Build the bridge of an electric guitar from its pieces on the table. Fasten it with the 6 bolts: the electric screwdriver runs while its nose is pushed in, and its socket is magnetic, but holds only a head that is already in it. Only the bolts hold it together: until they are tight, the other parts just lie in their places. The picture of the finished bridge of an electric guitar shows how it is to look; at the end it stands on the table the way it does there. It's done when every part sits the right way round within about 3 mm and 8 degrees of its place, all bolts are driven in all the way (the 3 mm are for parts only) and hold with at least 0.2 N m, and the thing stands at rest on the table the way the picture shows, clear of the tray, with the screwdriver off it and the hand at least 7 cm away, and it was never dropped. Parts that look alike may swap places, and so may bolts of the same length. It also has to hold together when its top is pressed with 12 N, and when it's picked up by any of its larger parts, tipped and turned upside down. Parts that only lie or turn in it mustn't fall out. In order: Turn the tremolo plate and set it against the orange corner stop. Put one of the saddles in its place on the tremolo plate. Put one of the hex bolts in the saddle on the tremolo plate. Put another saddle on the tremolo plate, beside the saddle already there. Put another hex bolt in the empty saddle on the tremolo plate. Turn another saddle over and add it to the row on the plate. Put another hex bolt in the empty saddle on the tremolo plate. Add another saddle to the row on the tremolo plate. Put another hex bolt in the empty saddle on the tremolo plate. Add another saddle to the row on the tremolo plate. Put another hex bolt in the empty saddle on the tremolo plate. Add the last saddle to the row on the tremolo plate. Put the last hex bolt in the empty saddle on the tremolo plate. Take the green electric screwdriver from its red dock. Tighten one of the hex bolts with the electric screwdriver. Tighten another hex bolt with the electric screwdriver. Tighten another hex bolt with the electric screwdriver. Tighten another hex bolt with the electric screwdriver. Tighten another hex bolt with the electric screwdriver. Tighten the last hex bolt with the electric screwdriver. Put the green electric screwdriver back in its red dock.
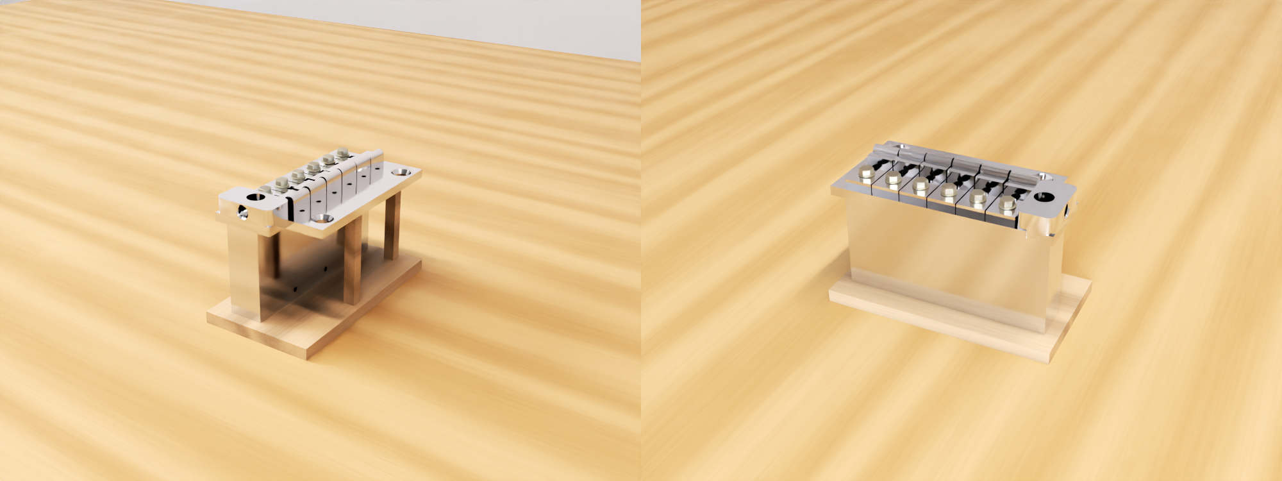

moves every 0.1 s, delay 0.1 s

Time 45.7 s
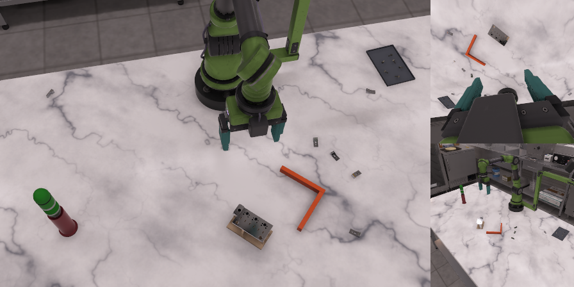C560 R518694366500600500402500480094e508644443

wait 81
R501505497500498500500
R501511494500495500476
R503521488500490500500
R505531483500486500500
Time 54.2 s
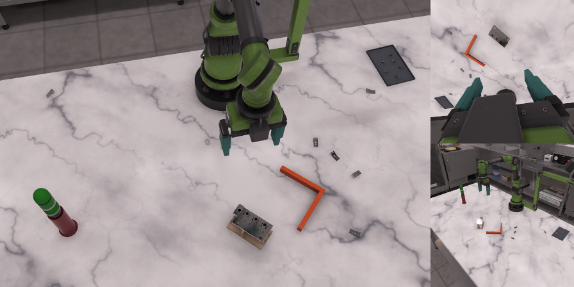C560 R518697364500600500403500475094e508644442

R505540478500482500500
R506546474500479500500
R507549474500478500500
R507550476499479500500
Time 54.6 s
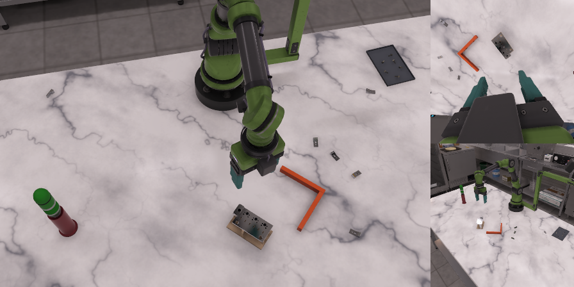C560 R521716354500600501414501449070e509647432

R507550478499480500500
R507551479499481499500
R505546481499483499500
R504540484500485500500
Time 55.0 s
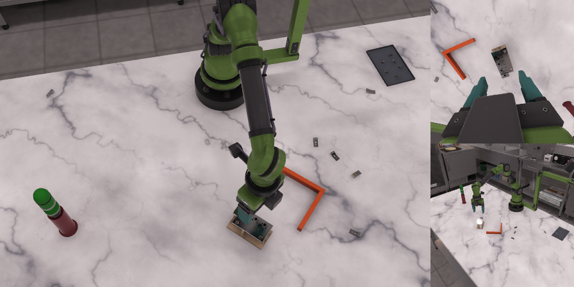C560 R524738345500600501433501426070e510654418

R503529488500489500500
R502519492499493500500
R501509495
hold
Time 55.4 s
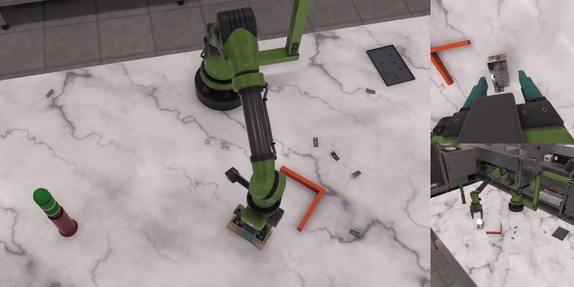C560 R525749340500600500444500417070e510660410

R500500500500500500500
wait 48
R500501501
R499504503
R497508506
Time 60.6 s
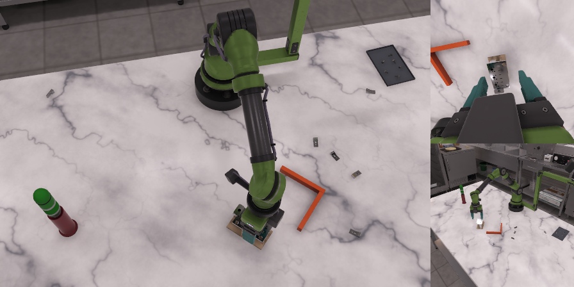C560 R525750340500600500445500417070e510660410

R494512509500501500500
R494516511
R494518510
R496517508
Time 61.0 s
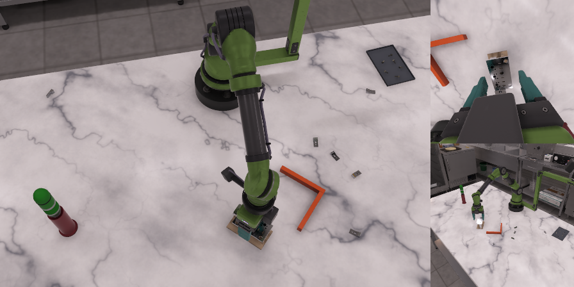C560 R523756344500600500444500417070e510660411

R498515505
R499512502
R500508500
R500504500
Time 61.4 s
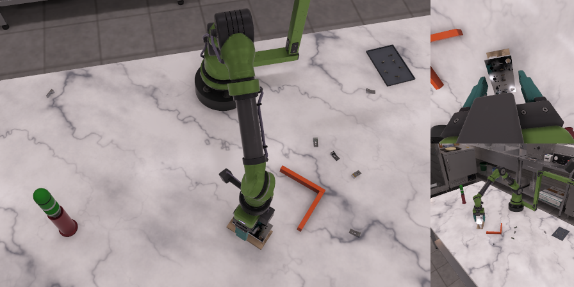C560 R522761346500600500444500417070e509660410

hold
hold
R500500500500500500460
R500500500500500500460
R500500500500500500460
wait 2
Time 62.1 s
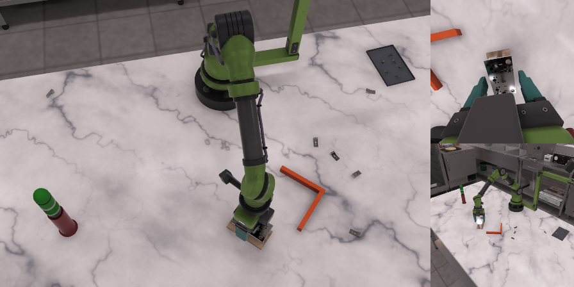C560 R522762346500600500444500417062e509661409

R500500500500500500460
R500500500500500500490
R500500500500500500490
R500500500500500500490
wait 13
R500498500
R500494500
R500489500
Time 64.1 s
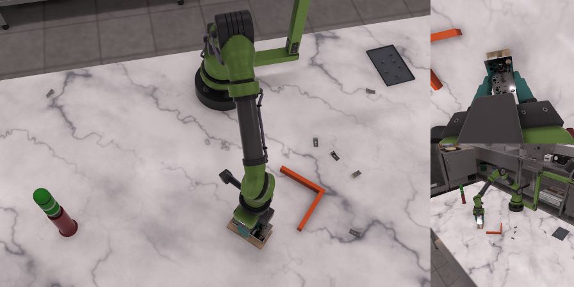C560 R522762346500600500444500417050e509661409

R500484500
R501481501500496500500
R502482502500491500500
R503487505500484500500
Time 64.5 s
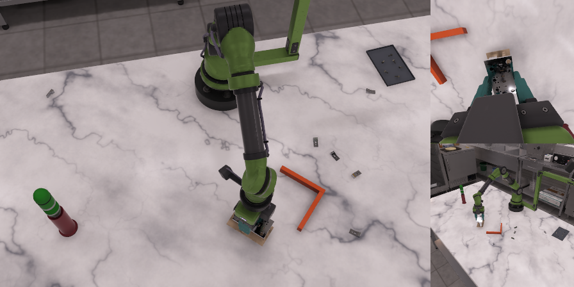C560 R522756347500600501447500415050e509659411

R503492508500477500500
R504495510500471499500
R505497511500468499500
R506497512500466500500
